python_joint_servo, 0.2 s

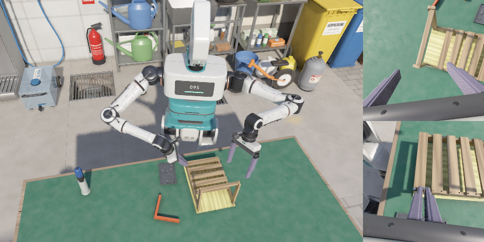R joints 55 43 -85 113 -99 54 -39, 332 -21 73, -12 55 -83, 98 21 0, 6. L joints 92 59 -83 113 -95 83 2, 489 234 280, 29 -12 -95, -77 -62 -16, 116. Torso joints 407. Base. Camera 1306 -53 1395, -71 0 -71, -5 100 4
right.servo_j([0.965, 0.747, -1.484, 1.966, -1.732, 0.948, -0.689])
right.gripper.move(0.006)
left.servo_j([1.613, 1.027, -1.442, 1.980, -1.661, 1.444, 0.038])
left.gripper.move(0.116)
torso.move(0.407)
base.move(0.000, 0.000, 0.000)

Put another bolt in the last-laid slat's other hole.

right.servo_j([0.962, 0.750, -1.482, 1.959, -1.714, 0.946, -0.714])
right.gripper.move(0.000)
